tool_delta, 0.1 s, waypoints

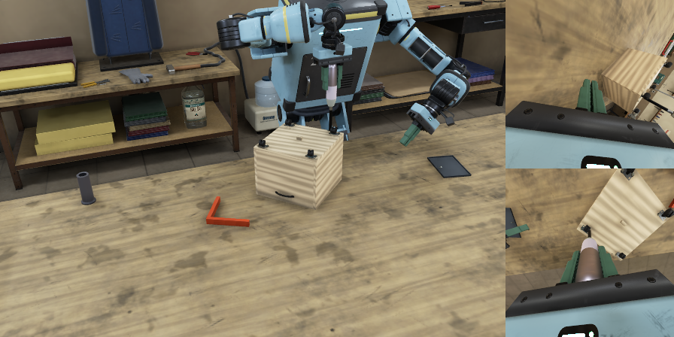R 223 521 1507, 0 100 0, -94 0 -34, 32. L 481 743 1537, -65 71 -28, -65 -71 -27, 2. Base. Camera 1622, -2 47 88, 100 5 0

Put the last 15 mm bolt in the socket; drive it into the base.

R500500473500500501468 L488554509472492435498 B500499500
